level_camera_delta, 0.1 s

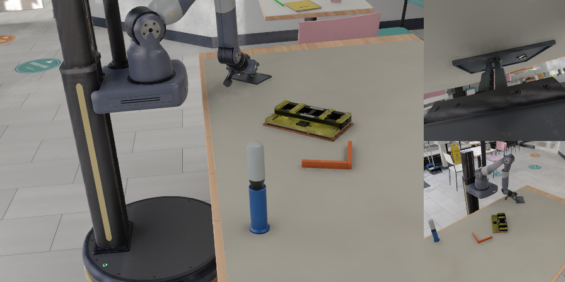R 94 744 2057, 37 62 69, -88 0 47, 6. Base. Camera 763, -4 44 90, 100 8 0

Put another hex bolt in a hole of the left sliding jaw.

R500495500500500500494 B500500500
